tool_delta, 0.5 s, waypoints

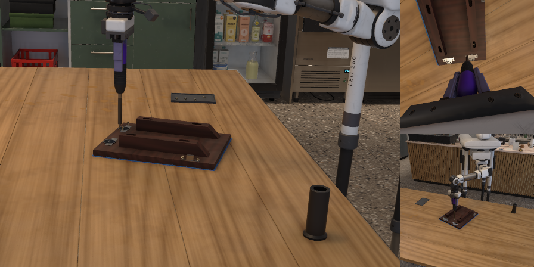R -185 371 1659, 0 100 0, -12 1 -99, 31. Base. Camera 591, 1 31 95, 100 -5 0

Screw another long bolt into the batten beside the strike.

R557517452500500566469 B500500500
